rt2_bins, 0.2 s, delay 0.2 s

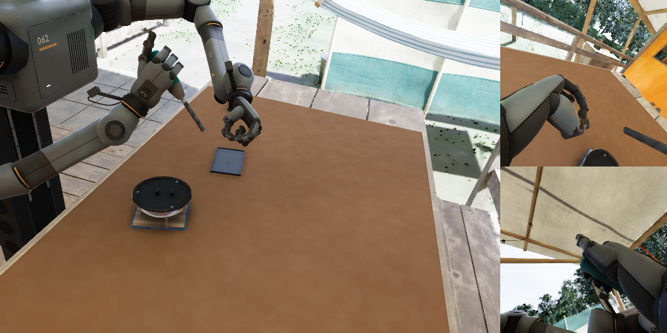R 407 26 1149, 1 97 23, 63 -19 75, 0, tips 71 93 78, 24 43 91, 6 34 81, -12 33 78. L 590 -3 975, -24 -86 -46, -97 20 13, 0, tips 18 -40 107, 24 -51 108, 6 -44 65, -13 -42 58. Base. Camera 845 -837 1478, -19 81 -55, 95 30 10

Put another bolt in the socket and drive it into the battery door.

0 128 128 128 128 128 128 255 128 128 128 128 128 128 128 128 128 128 128 128 128 118 135 127 128 99 255 128 128 128 128 128 128 128 128 128 128 128 128 128 128 128
